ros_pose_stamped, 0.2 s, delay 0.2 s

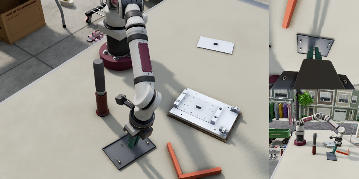R 355 -339 43, -21 3 -98, -17 -98 1, 6. Camera 715 -785 821, -45 57 -69, 77 63 1
pose: {position: {x: 0.3549, y: -0.3388, z: 0.0428}, orientation: {x: -0.990, y: 0.087, z: 0.108, w: 0.007}}
gripper: {position: 0.0060}

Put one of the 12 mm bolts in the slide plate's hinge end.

pose: {position: {x: 0.3364, y: -0.2506, z: 0.0559}, orientation: {x: -0.987, y: -0.109, z: 0.113, w: -0.012}}
gripper: {position: 0.0000}
